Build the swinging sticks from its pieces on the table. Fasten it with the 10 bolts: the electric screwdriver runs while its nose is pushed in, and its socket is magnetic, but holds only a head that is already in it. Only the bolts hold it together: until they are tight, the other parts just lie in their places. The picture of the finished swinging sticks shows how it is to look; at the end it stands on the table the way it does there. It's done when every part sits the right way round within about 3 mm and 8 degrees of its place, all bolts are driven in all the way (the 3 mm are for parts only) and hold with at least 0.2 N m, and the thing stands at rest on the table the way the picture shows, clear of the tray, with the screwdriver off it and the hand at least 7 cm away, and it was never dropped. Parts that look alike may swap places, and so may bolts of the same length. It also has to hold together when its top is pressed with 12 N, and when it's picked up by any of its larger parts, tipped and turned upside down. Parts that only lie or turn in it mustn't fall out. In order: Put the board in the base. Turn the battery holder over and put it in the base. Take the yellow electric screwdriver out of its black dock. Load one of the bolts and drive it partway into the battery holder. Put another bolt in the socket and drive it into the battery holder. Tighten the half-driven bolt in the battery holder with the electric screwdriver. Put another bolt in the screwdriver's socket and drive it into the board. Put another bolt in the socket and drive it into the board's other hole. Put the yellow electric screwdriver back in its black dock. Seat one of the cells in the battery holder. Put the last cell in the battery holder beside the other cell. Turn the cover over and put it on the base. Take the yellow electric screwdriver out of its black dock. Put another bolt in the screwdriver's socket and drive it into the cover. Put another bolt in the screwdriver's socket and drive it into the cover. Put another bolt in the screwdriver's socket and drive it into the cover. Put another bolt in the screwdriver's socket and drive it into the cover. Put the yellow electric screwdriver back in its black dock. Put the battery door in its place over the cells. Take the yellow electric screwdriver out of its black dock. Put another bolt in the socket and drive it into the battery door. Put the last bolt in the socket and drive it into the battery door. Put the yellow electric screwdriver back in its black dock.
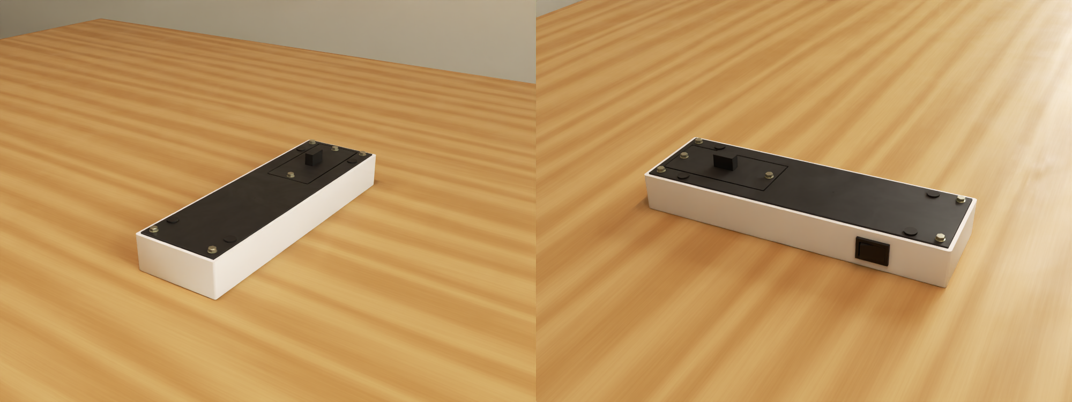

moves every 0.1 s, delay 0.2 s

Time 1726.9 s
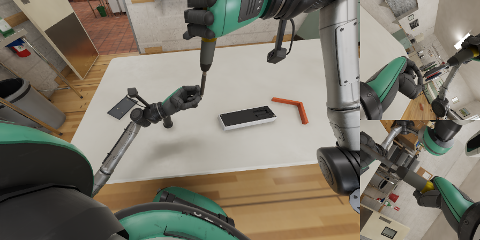C555 R500519326424512564436504423000t536566601i520536571m506535569r491532564l478531560e583566264 L513564316587474459459505409000t518461607i520449608m506456571r490460563l478460557e420599243 E520546

hold
R500499499l500508488
hold
hold
Rm499510488 Lt500498498
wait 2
Lt500498499
Rm500510488l499507488
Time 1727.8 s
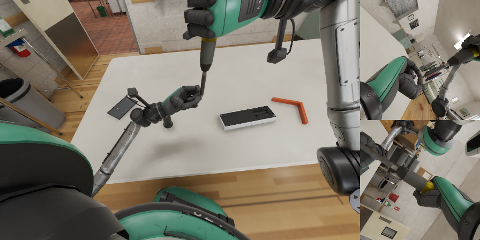C555 R500519326424512564436504423000t536566601i520536571m505535569r491532564l478531560e583566264 L513564316587474459459505409000t518461607i519449608m506456571r490460563l478460557e420599243 E520546

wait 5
Ri501508486l500508489
Rt497505498
Li500501499
Rl501508488
hold
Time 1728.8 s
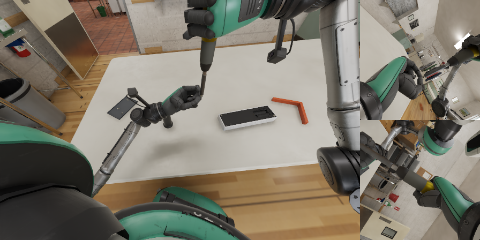C555 R500519326424512564436504423000t536565602i519536571m505535569r491532564l478531560e583566264 L513564316587474459459505409000t518461606i519449608m506456571r490460563l478460557e420599243 E520546

hold
hold
hold
Ri502508486
hold
Rt498505497
Rl500508489
hold
hold
Rm501510488
hold
hold
Rm500510488
hold
Rl499507489
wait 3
Rr498510487
Rl500508489
Rt498505496
hold
Rr499511488
Rr499511489 Li500501500
Rl501508489
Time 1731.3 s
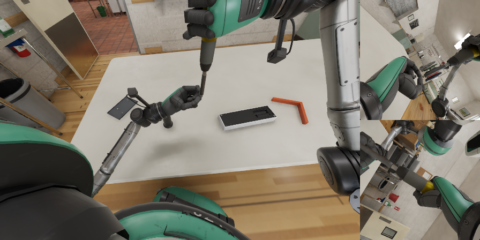C555 R500519326424512564436504423000t536566601i520536571m506535569r490531563l478532560e583566264 L513564316587474459459505409000t518461606i519448608m506456571r490460563l478460557e420599243 E520546

Rt498504498m499510488
Li500502499
hold
Ri502508485r499511490
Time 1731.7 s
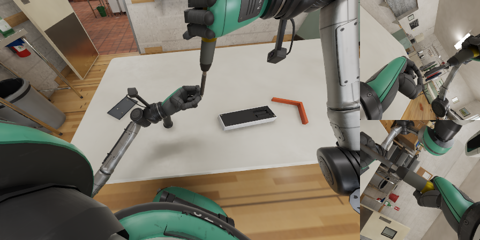C555 R500519326424512564436504423000t536566601i520536571m506535569r491531563l478532560e583566264 L513564316587474459459505409000t518461606i519448608m506456571r490460563l478460557e420599243 E520546

Rt498504498
Rm500510488l500507488
hold
hold
Rt498504498r499512490
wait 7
Rm501510488
Rr499512491
hold
hold
Rm500510488
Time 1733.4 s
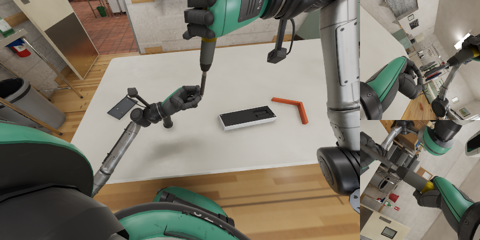C555 R500519326424512564436504423000t536565602i520536571m506535569r491532564l478532560e583566264 L513564316587474459459505409000t518461606i519448608m506456571r490460563l478460557e420599243 E520546

hold
Rr499511489
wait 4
Rr498510488
Rm499510488
hold
hold
Rr499511488
hold
hold
hold
Rm500510488
R500500499
R500501499r499511488
Rl500507489
R500500500
R500500500
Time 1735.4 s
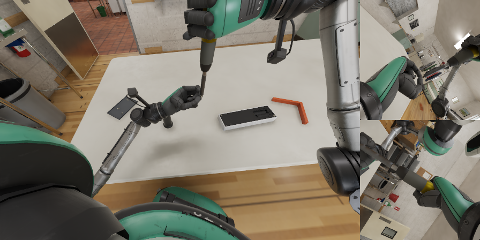C555 R500520326424512564436504423000t536565602i520536571m505535569r491532564l478532560e583566264 L513564316587474459459505409000t518461606i519448608m506456571r490460563l478460557e420599243 E520546

R500501500
Rr500511488
hold
R500500499m501510488
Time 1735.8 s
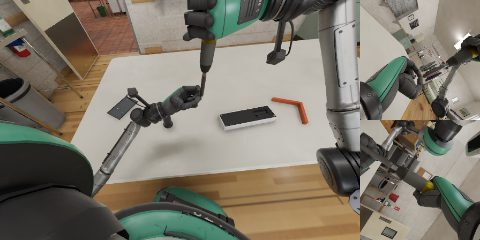C555 R500520326424512564436504423000t536565602i520536571m505535569r491532564l478532560e583566264 L513564316587474459459505409000t518461606i519448608m506456571r490460563l478460557e420599243 E520546

hold
R500501499
hold
Rr499510487
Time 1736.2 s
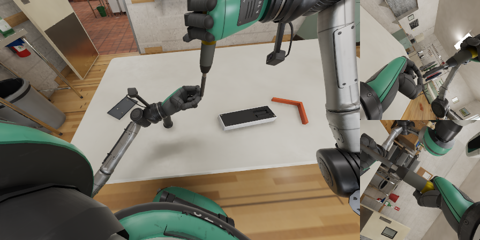C555 R500520326424512564436504423000t536565602i520536571m506535569r491532564l478532560e583566264 L513564316587474459459505409000t517461606i519448608m506456571r490460563l478460557e420599243 E520546

hold
Rm500510488
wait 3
Rl500508489
Rm499510488
hold
hold
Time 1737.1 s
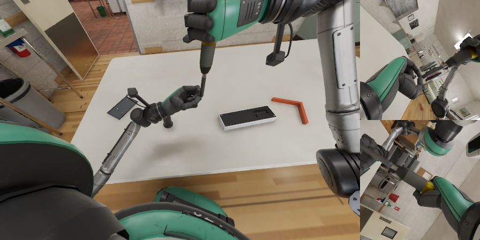C555 R500521326424512564436504423000t536565602i520536571m506535569r491532564l478532560e583567264 L513564316587474459459505409000t517461606i519448608m506456571r490460563l478460557e420599243 E520546

Rr498511489
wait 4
Rr499511490
Rm500510488
hold
hold
hold
Rr499512490
hold
Rm501510488 Lt500499500
hold
Lm500500501r500500501
Ll501501501
Rr499512491
hold
hold
Rm500510488
R500496500r499511489
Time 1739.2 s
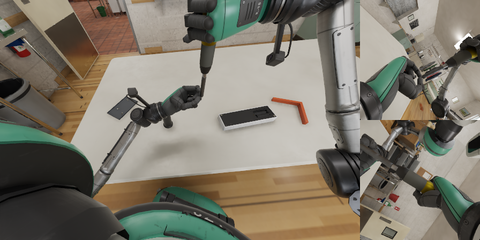C555 R500521326424512564436504423000t536565602i520536571m506535569r491532564l478532560e583567264 L513564316587474459459505409000t517461607i519448608m507457571r490460564l479461558e420599243 E520546

R500493500
R500489499
R500488499 Lm500500501
R500490500m499510488
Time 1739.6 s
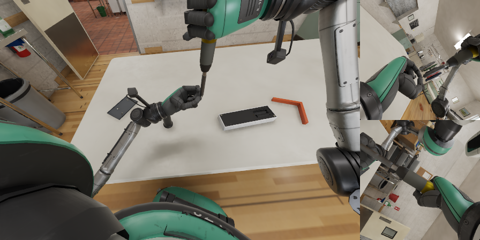C555 R500519326424512564436504423000t536565602i520536571m506535569r491532565l478532560e583566264 L513564316587474459459505409000t517461607i519448608m507457571r490460564l479461558e420599243 E520546

R500493500
hold
Rr499511488l500507488
hold
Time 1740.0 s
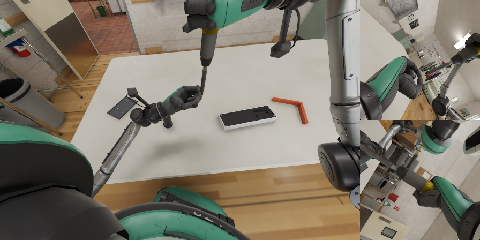C555 R500516326424512564436504423000t536565602i520536571m505535569r491532564l478532560e583564266 L513564316587474459459505409000t517461607i519449608m507457572r490460564l479461558e420599243 E520546

hold
hold
Rr499511488
Rm500510489
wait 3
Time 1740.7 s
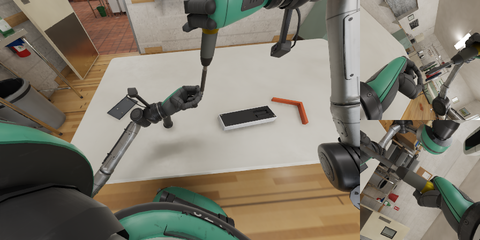C555 R500516326424512564436504423000t536565602i520536571m505535569r491532564l478532560e583564266 L513564316587474459459505409000t517461607i519449608m507457572r490460564l479461558e420599243 E520546

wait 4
Rm501510488
hold
hold
hold
Rm500510488l501508489
hold
hold
hold
Rr499510487
